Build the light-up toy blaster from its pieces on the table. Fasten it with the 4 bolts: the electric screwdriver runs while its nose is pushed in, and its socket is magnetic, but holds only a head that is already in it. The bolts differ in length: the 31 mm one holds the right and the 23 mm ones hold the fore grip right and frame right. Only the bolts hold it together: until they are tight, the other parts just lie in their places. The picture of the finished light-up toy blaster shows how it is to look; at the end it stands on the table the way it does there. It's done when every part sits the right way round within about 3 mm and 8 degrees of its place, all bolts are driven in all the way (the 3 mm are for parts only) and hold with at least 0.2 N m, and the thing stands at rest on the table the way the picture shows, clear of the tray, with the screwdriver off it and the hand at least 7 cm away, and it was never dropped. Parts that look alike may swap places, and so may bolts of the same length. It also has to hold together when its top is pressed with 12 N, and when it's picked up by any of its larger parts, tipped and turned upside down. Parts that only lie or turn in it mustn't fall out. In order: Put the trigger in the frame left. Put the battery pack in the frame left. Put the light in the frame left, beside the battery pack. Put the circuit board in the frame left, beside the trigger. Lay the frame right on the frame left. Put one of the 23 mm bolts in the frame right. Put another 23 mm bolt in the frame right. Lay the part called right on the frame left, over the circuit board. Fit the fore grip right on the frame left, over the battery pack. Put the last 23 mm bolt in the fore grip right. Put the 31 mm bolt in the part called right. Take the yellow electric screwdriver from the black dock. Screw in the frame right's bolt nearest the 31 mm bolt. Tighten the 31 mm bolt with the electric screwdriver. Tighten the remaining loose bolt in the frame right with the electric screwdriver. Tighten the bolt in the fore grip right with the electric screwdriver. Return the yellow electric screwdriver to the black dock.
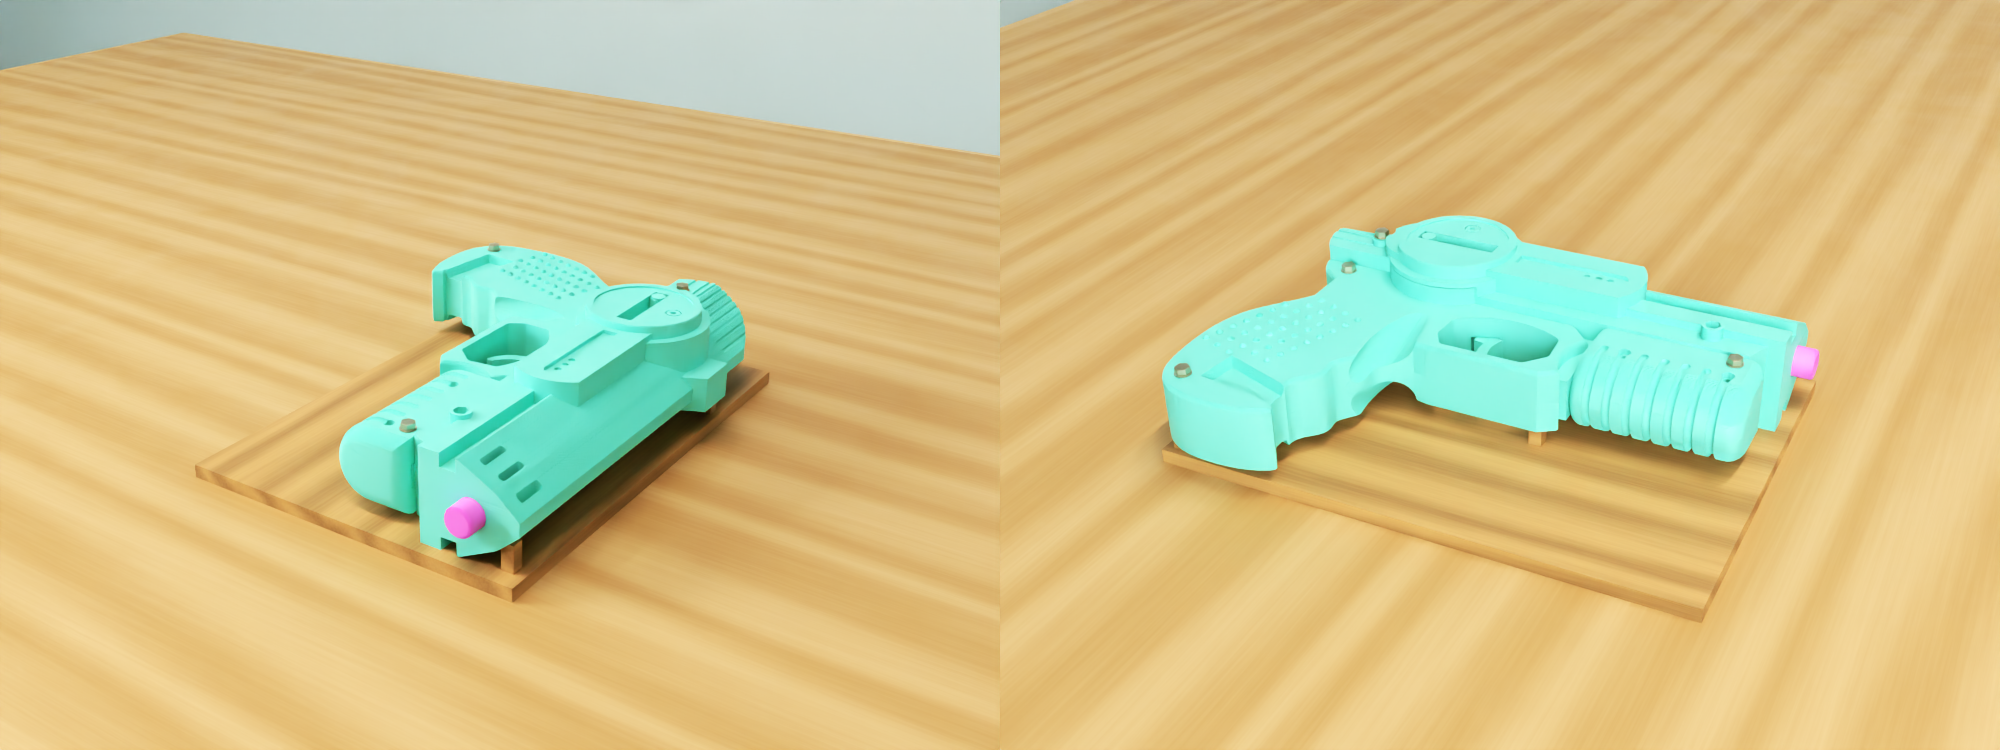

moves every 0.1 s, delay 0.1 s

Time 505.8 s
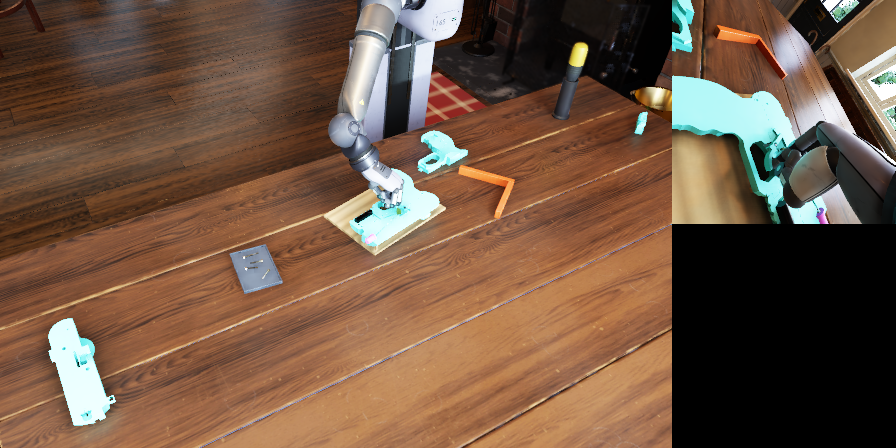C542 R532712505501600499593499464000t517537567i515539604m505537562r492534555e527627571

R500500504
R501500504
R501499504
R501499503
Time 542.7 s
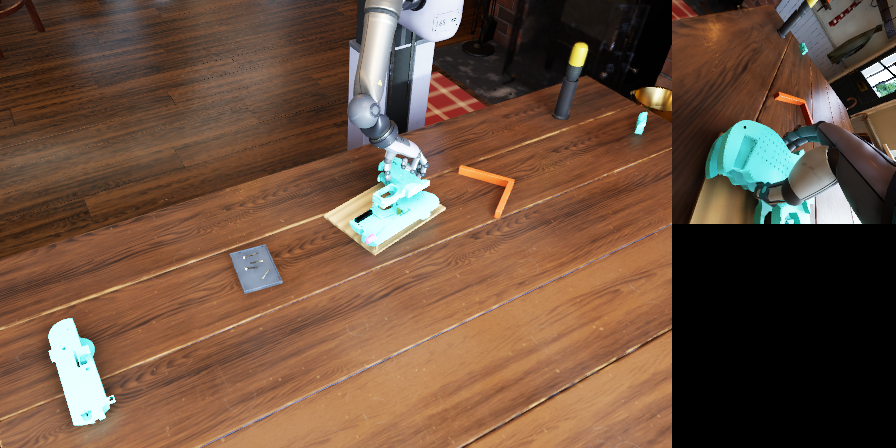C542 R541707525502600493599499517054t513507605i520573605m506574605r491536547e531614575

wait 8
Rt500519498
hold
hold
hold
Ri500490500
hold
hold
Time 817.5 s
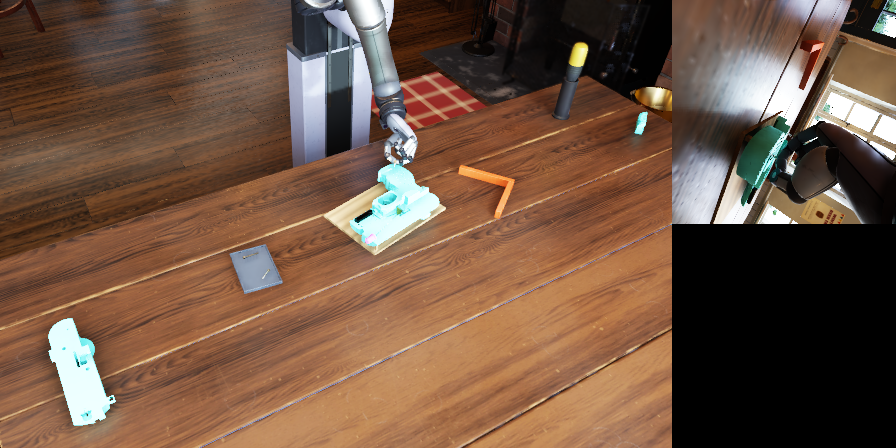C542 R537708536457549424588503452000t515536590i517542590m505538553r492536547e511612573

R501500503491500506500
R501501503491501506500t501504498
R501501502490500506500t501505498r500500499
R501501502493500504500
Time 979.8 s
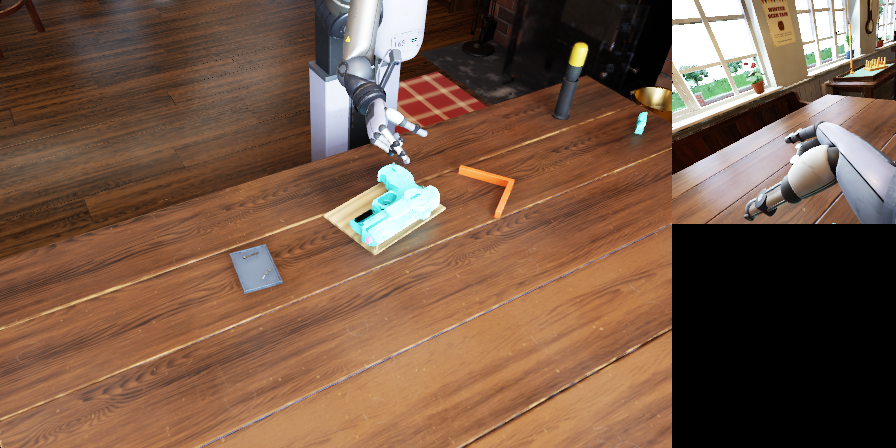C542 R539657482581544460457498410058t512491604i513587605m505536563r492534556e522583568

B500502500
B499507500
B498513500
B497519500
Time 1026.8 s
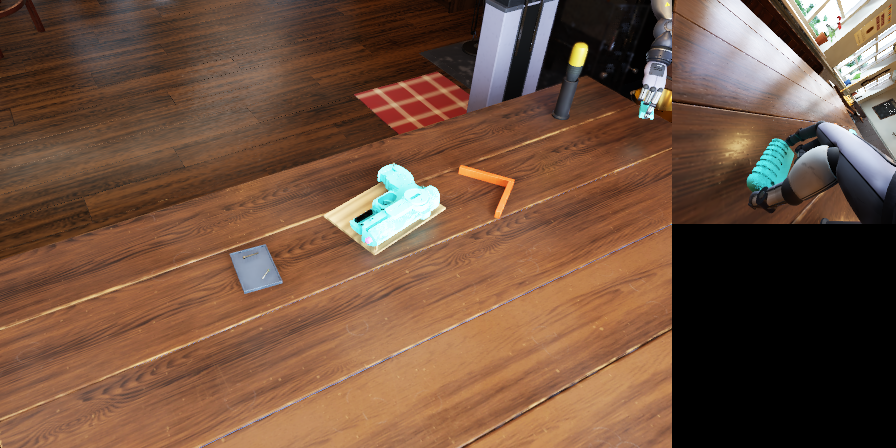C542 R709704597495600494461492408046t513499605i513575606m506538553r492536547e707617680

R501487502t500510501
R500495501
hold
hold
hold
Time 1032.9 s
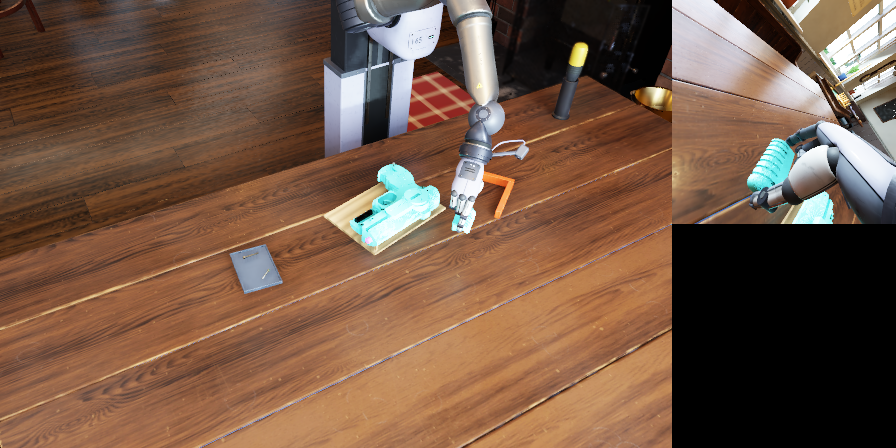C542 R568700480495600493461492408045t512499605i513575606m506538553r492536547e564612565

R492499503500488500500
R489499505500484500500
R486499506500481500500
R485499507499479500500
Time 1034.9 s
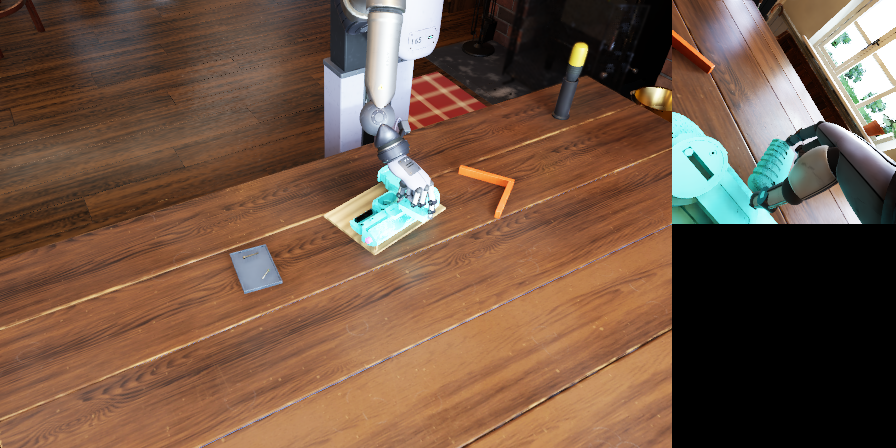C542 R544700488504599491575491435045t513499605i513575606m506538553r492536547e526600553

R485498505500477500500
R485498505500478500500
R485499505500478500500
R485500506500477500500
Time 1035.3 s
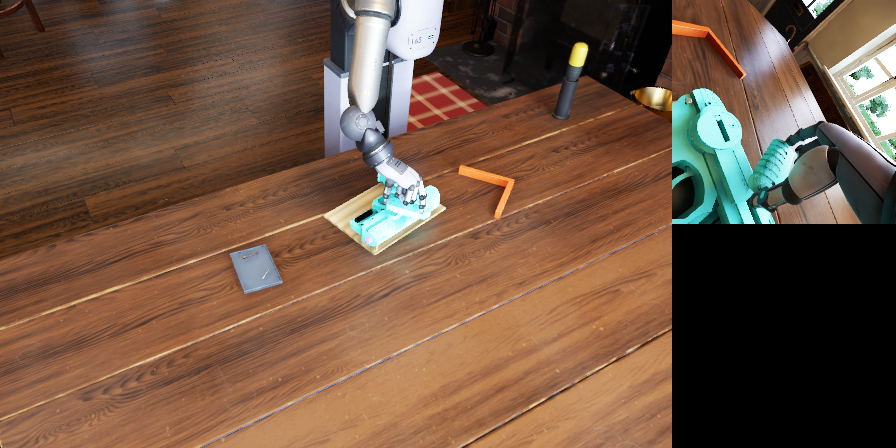C542 R538699490506600492590491458045t513499605i513575606m506538553r492536547e523602550

R485500506500477500500
R485499505500477499500
R485499505500477499500
R485499505500477500500
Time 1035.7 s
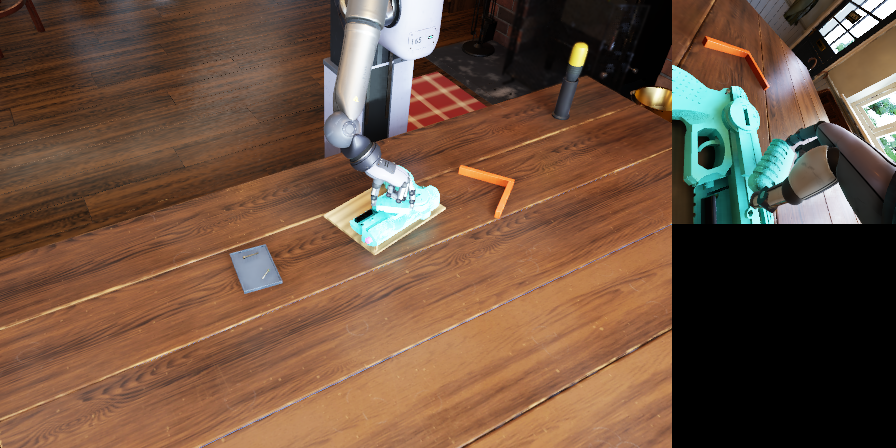C542 R533700492508599494598491485045t513499605i513575606m506538553r492536547e520606547

R485499505499477500500
R484499505499478500500
R484499504499478500500
R484499504500477500500
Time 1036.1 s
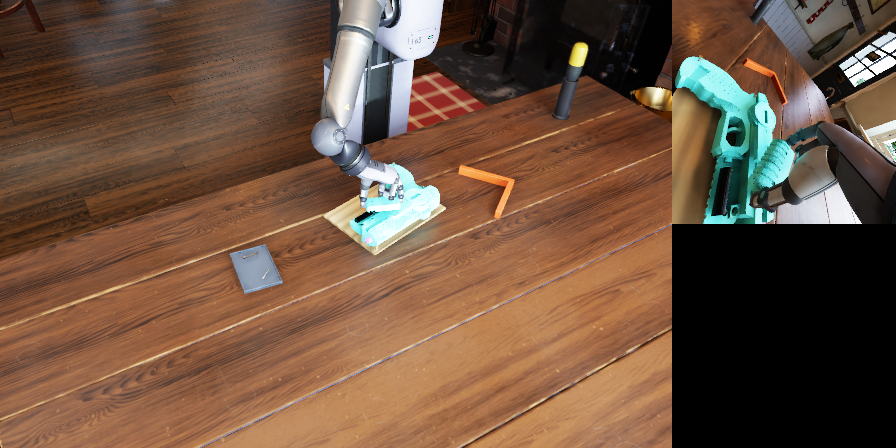C542 R527699494510599496599490514045t513499605i513575606m506538553r492536547e517611545

R485499505500477500500
R486499505500477500500
R486500505500478500500
R487501505500479500500
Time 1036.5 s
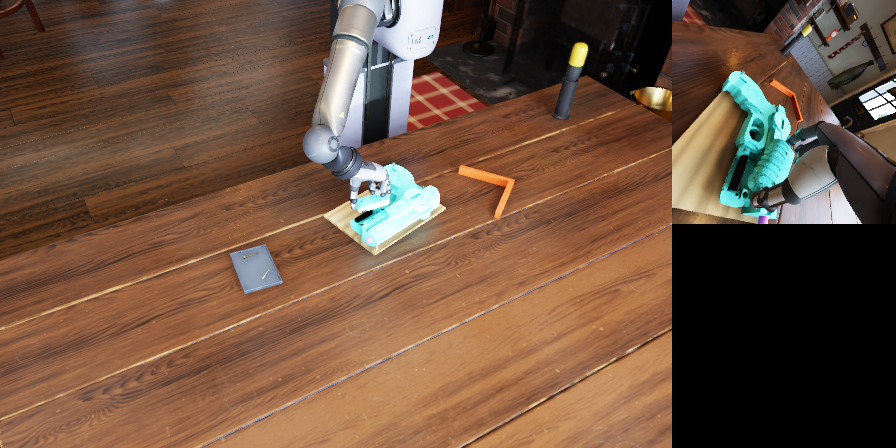C542 R521699496511599499591490541045t513499605i513575606m506538553r492536547e515617542

R489504504500482500500
R491507503500485500500
R494511502500490500500e495514496
R497514502500494500500
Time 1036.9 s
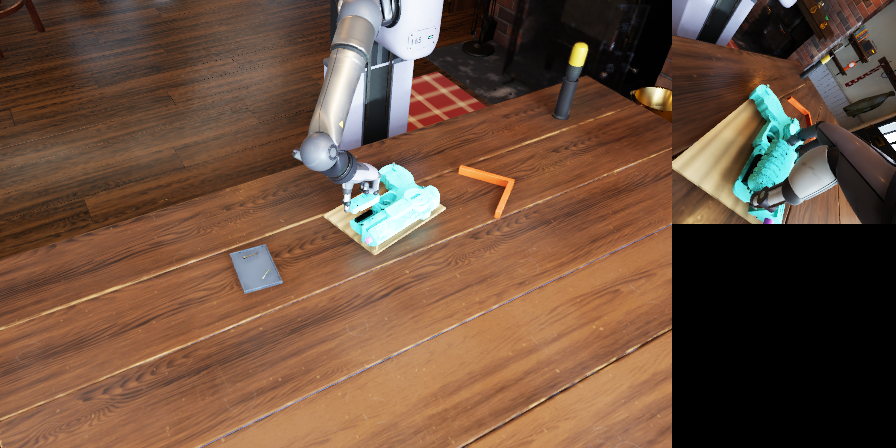C542 R517701497511599502579490561045t513499605i513575606m506538553r492536547e514622540

R499512502
R500507502
R501501501499500500500
hold
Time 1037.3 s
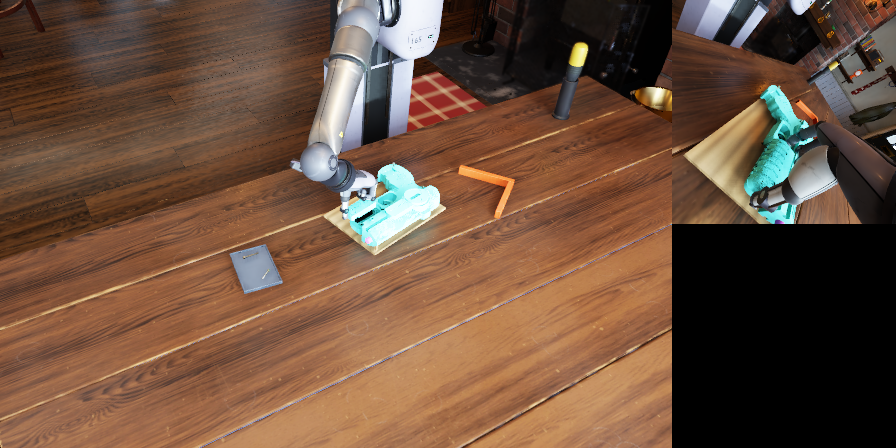C542 R516705497511599503575490565044t513499605i513575606m506538553r492536547e513626539

hold
hold
hold
hold
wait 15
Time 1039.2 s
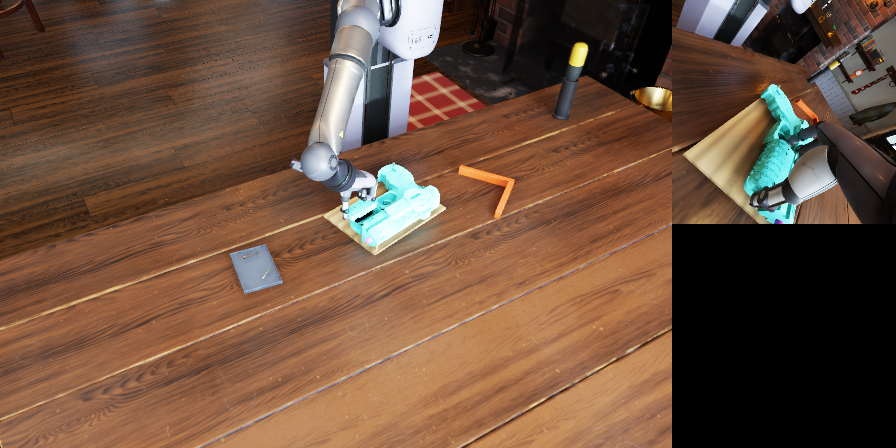C542 R516705497511599502575490565044t513500605i513575606m506538553r492536547e513625539

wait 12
R501500501499500499500
R504500502498499498500
R506500502497499496500
R507500502497499496500
R505500502497499497500
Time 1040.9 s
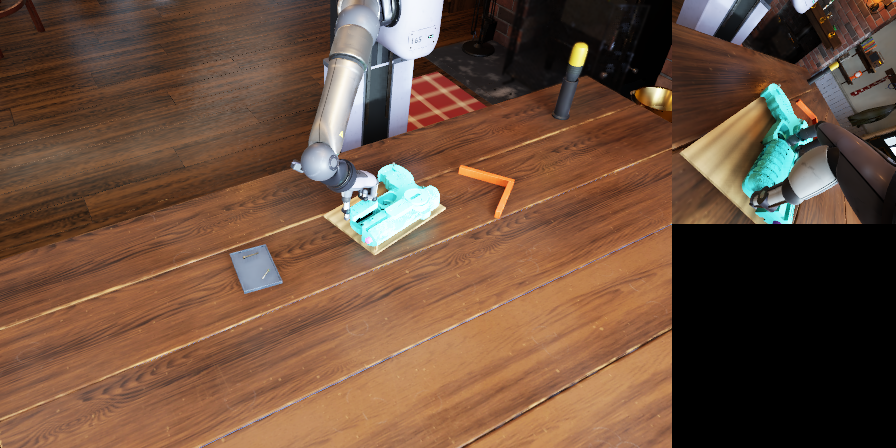C542 R517706497513599500575490566044t513500605i513575606m506538553r492536547e513625539

R504500501497499497500
R503499501
hold
hold
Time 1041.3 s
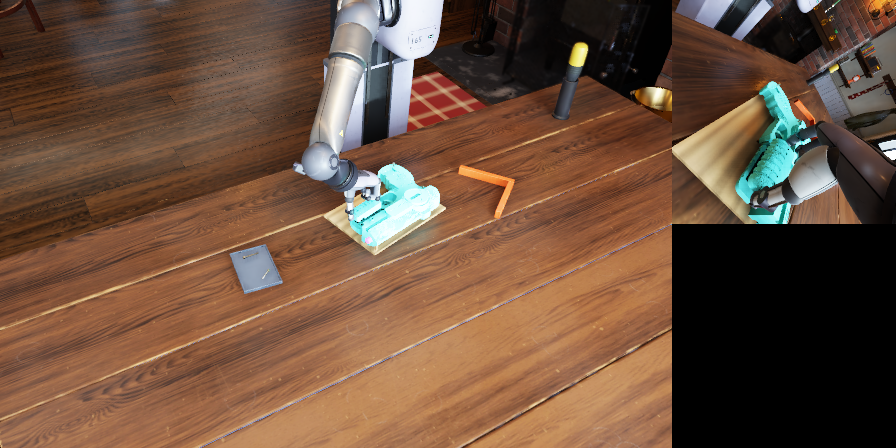C542 R519706497517598497574489567044t513500605i513575606m506538553r492536547e513624540

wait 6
Rt500509500
hold
Ri500491500
hold
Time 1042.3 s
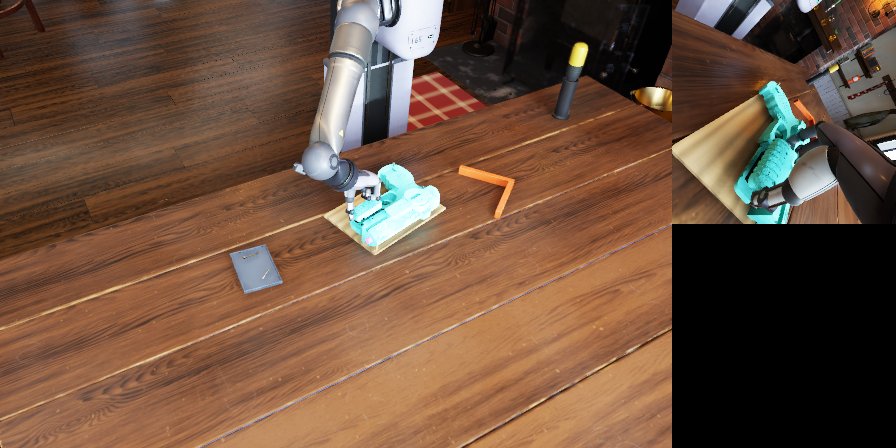C542 R519706497517598497574489567044t513500605i513575606m506538553r492536547e513624540

hold
hold
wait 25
R499499504
R496500509499500500500
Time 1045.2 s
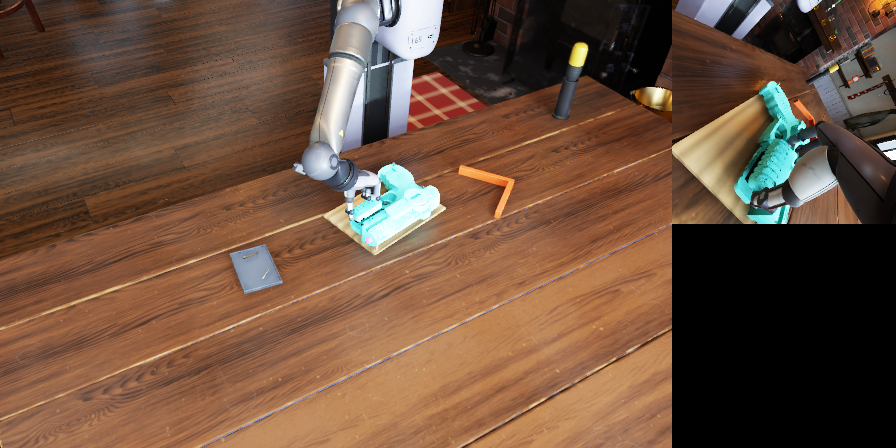C542 R519706497517598497574489567044t513500605i512574606m506538553r492536547e513624540

R492501515498499500500
R488502522497499501500
R486505525497499501500
R487510525497499502500
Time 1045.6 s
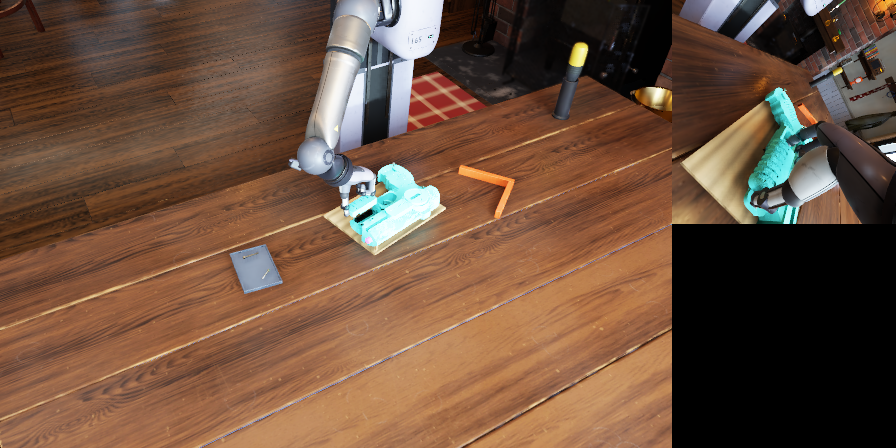C542 R516707502517598495573491568044t513500605i512574606m506538553r492536547e512620541

R490514520497499502500
R494515513498500502500
R497514506e496504499
R499512503
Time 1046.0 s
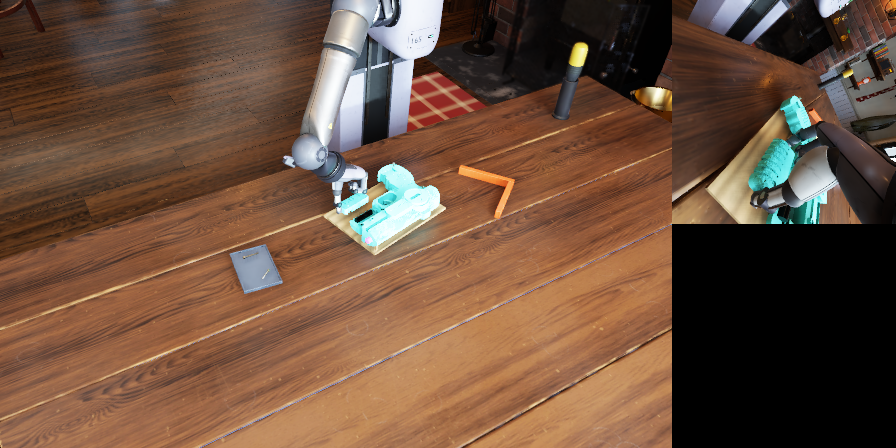C542 R512712509515598492573495568043t513500605i512574606m506538553r492536547e512617542

R500509501
hold
hold
hold
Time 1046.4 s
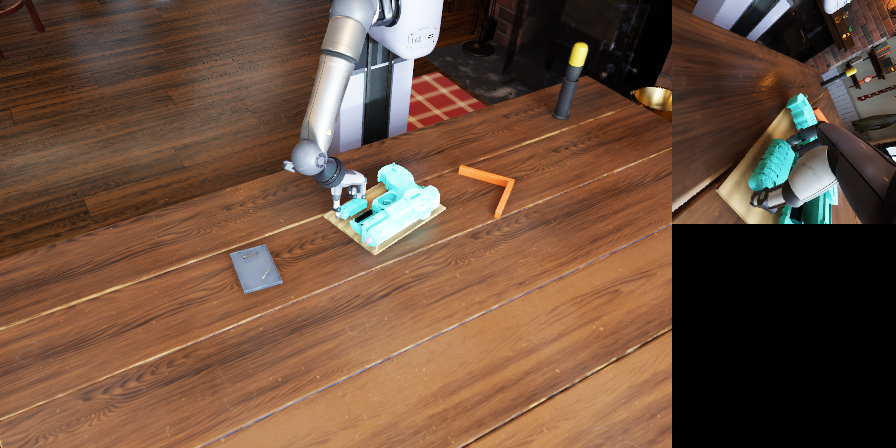C542 R512715509515599492573495568043t513500605i512574606m506538553r492536547e511619541

hold
Rt499509501
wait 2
Rt500509501
R500500501
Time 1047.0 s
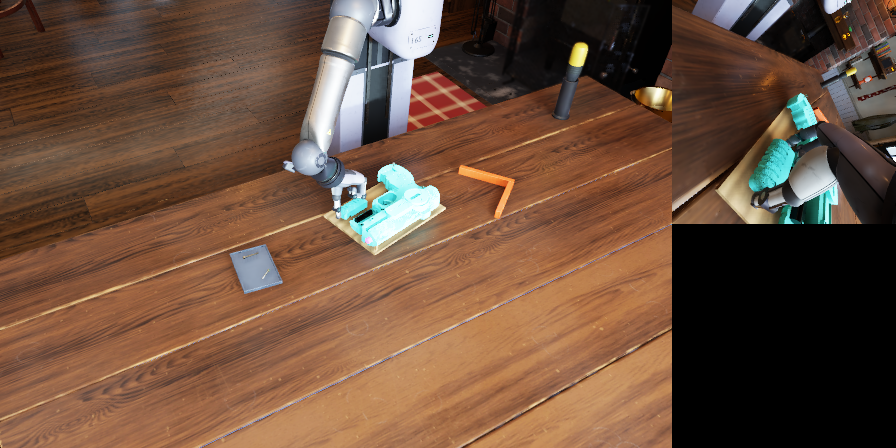C542 R512715509515599492573495568043t512500605i512574606m506538553r492536547e511619541

Rt501509501
R501502501
R501502501
R501502501
R500501501
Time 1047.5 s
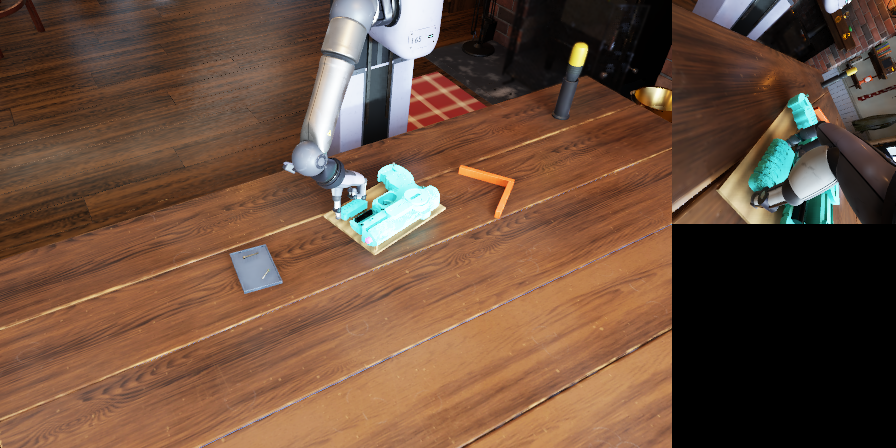C542 R512716509515599492573495568043t512500605i512574606m506538553r492536547e511619541

R500502501
R500502501
R501502501
R501499501
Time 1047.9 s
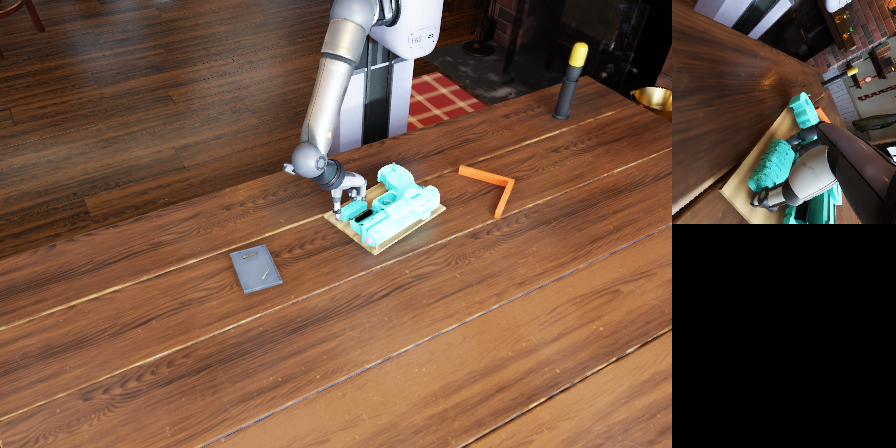C542 R512716509515599492573495568043t512500605i512574606m506538553r492536547e511620541

hold
hold
hold
hold
hold
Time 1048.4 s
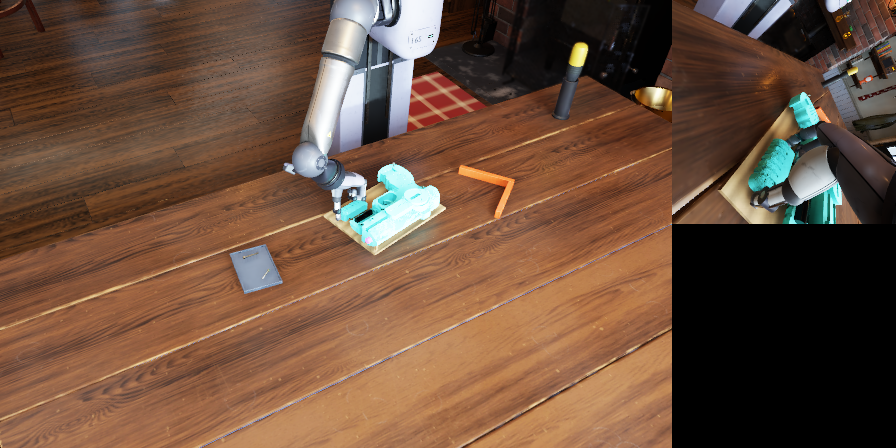C542 R512716509515599492573495568043t512500605i512574606m506538553r492536547e511620541

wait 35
R500500501
Rt501509500
hold
hold
hold
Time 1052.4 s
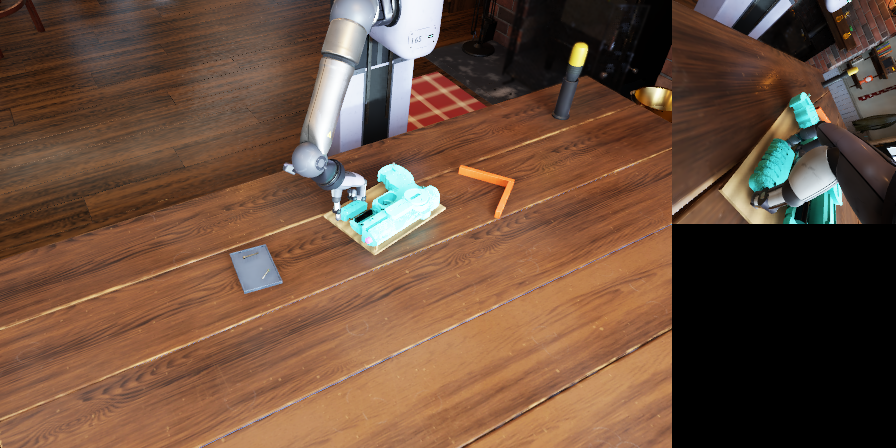C542 R512717509515599492573495568043t512500605i512574606m506538553r492536547e511620541

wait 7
Rt501504500i500496500
Rt499500500i500500501
Rt500498500i500502500
Rt500497500i500502500
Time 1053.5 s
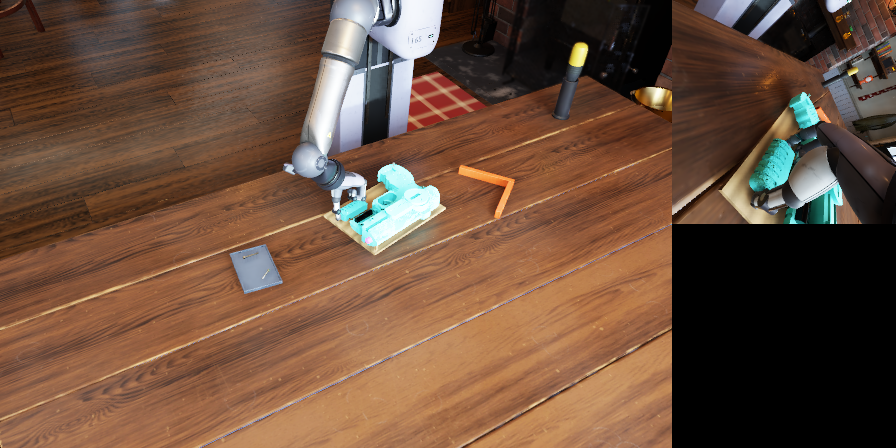C542 R512717509515599492573495568045t512499604i512576606m506538553r492536547e511620541

Rt500496500i500503500
Rt501493499i500509499m500499502r500499502
Rt501492499i500509499m500499505r500499504
Rt501496500m500498506r500498505
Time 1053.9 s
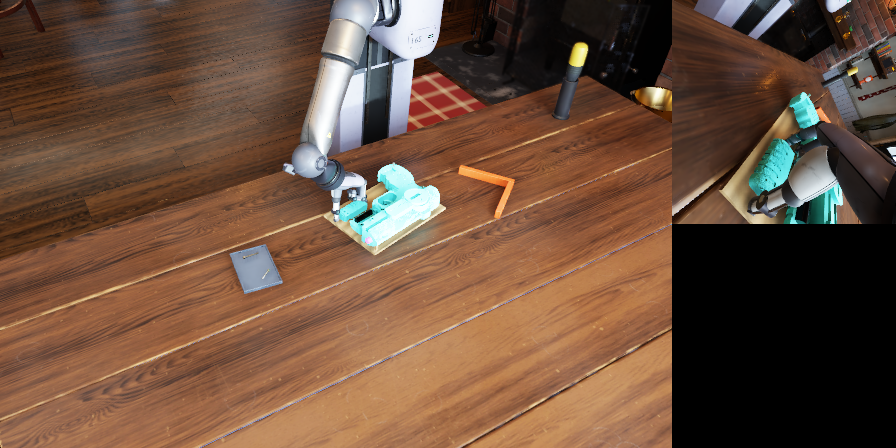C542 R512717509515599492573495568054t512493604i512583605m506537554r492535548e511620541

Rm500499506r500499505
Rm500500504r500499504
Ri500501500m500501503r500500503
hold
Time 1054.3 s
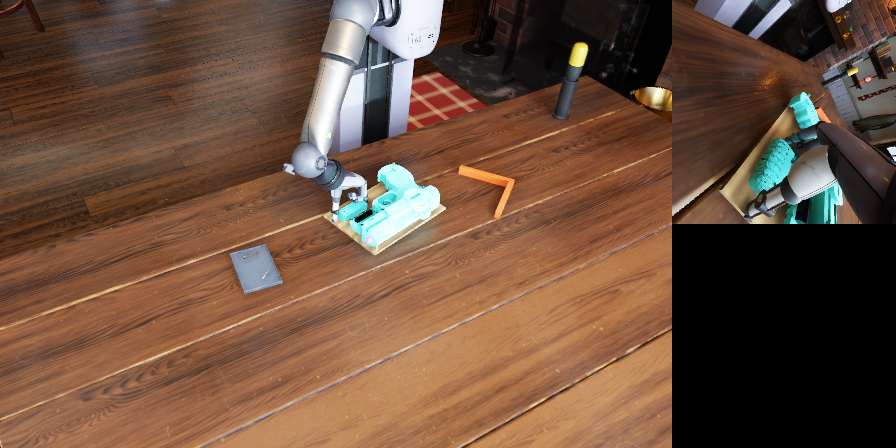C542 R512717509515599492573495568059t513491604i512587605m506536561r492534555e511620541

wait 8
R501499501500500501500
R501498500501500502500
R501497500502499502500
R501496500504499503500
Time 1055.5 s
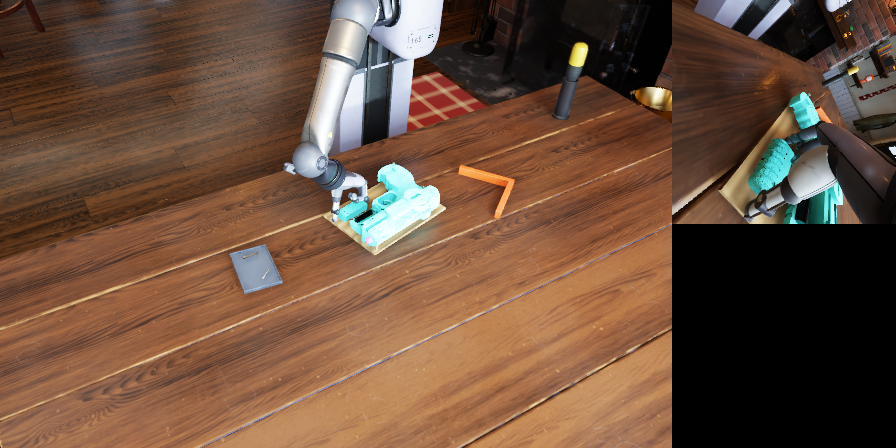C542 R512716509514599492573495568059t513491604i512587605m506537562r492534555e511620541

R500496499505500504500
R500495499506500504500
R500496499506500504500
R500496499505499503500
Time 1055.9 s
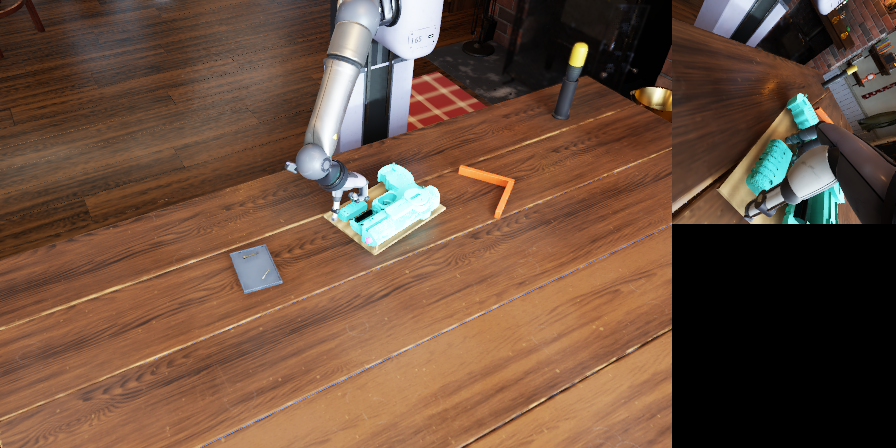C542 R512715508509600499573494568059t513491604i512587605m506537562r492534555e513621540

R500497499504499503500
hold
hold
hold
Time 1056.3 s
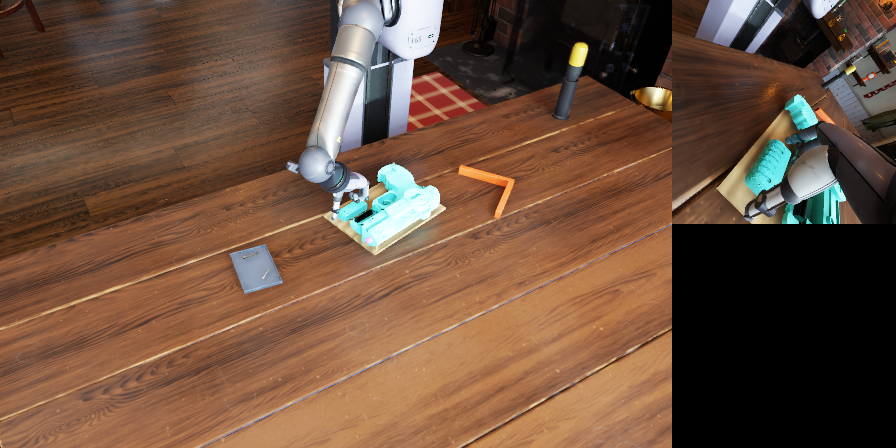C542 R512714508506600503572493569059t513491604i512587605m506537562r492534555e515623540

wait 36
R501500501
R503501502
R504502502500499500500
hold
hold
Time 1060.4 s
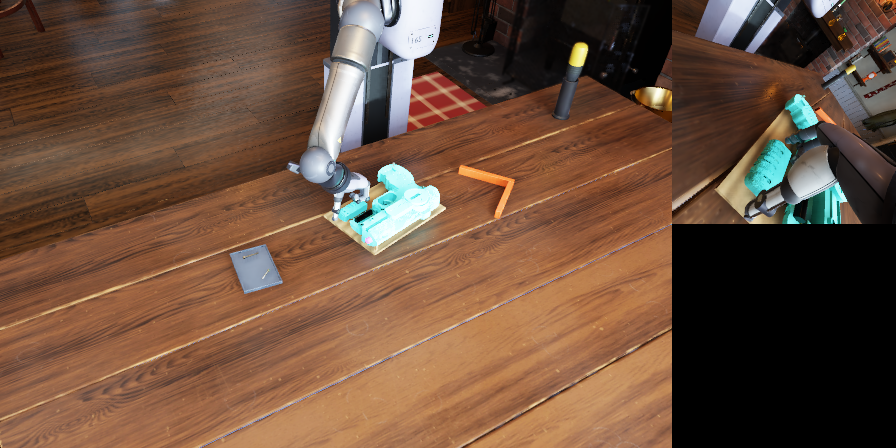C542 R512715508506600503572493569059t513491604i512587605m506537562r492534555e515623540

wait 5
Rt500505501i500497501
Rt500514501i500489501
Rt500514501i500488501
Rt500511500i501491500
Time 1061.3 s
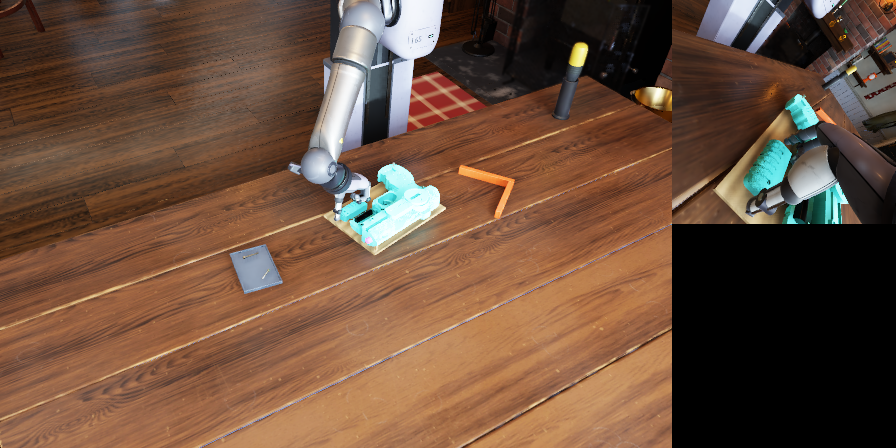C542 R512715508506600504572493569050t513497605i512582606m506537562r492534555e516624540

Rt500501500i501501500
Rt500503501i500497501m500500498r500500498
Ri500496501m500500497
Rt500506500i500493500r500500497
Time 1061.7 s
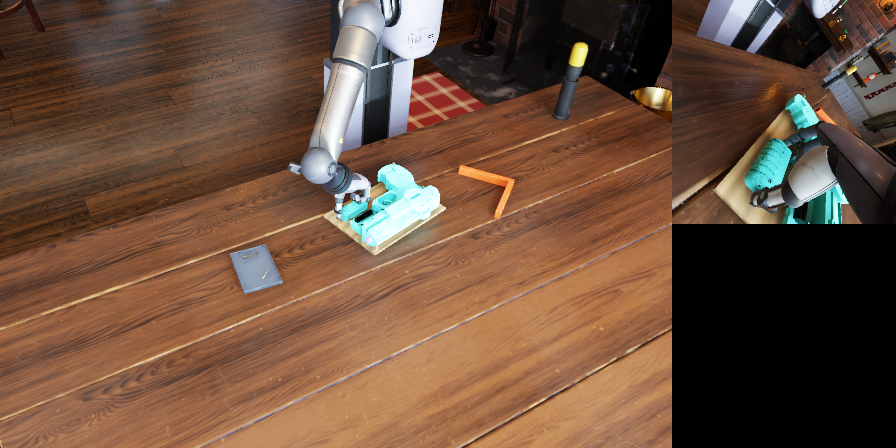C542 R512715508506600504572493569046t513500605i513580606m506537562r492534555e516624540

Rm500500497
Rr500500498
Rm500500497r500500498
Rr500501498
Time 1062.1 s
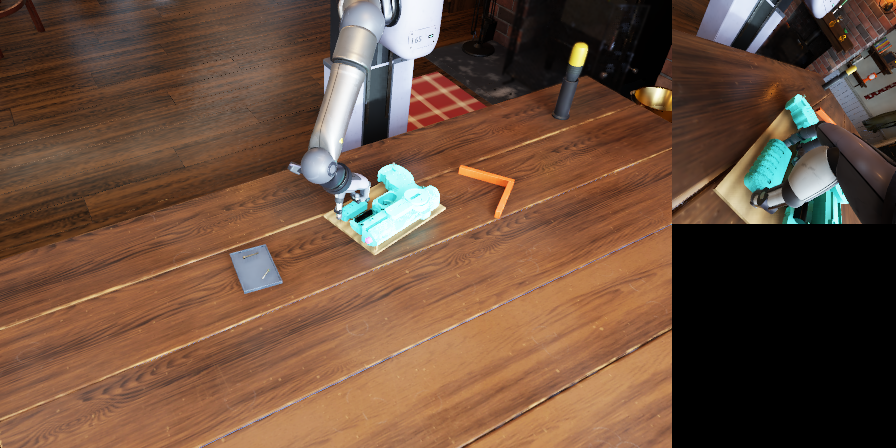C542 R512715508506600504572493569045t513500604i513578605m506537558r492534552e516624540

hold
Rr500501499
Ri500494501
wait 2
Rt501506501
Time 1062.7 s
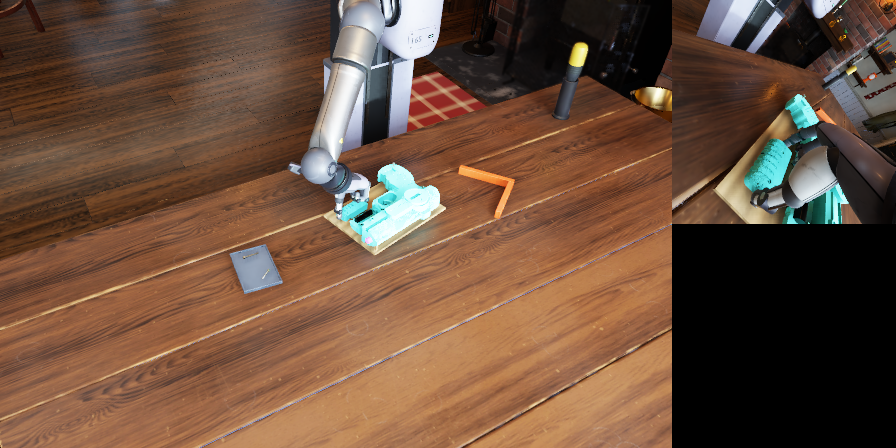C542 R512715508506600504572493569045t513501604i513579605m506537556r492535550e516624540

hold
hold
hold
hold
hold
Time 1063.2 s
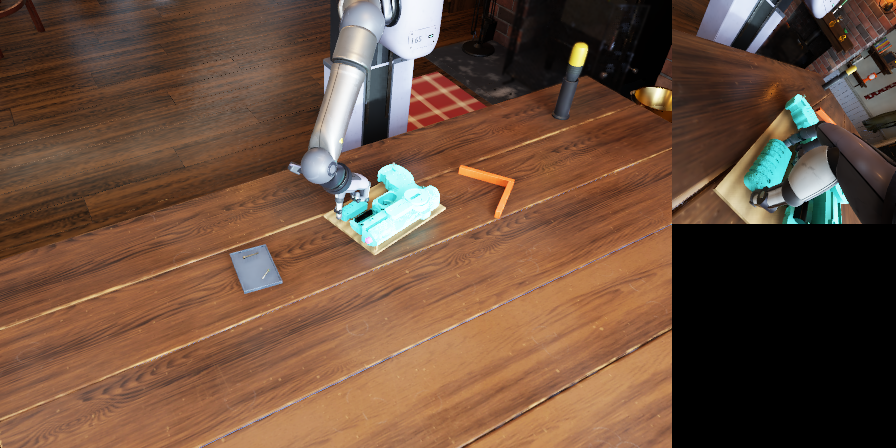C542 R512715508506600504572493569045t513500605i513578605m506537556r492535550e516624540

hold
hold
hold
hold
Rt499506501
hold
Rt500506500
R500499501
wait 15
R500497501
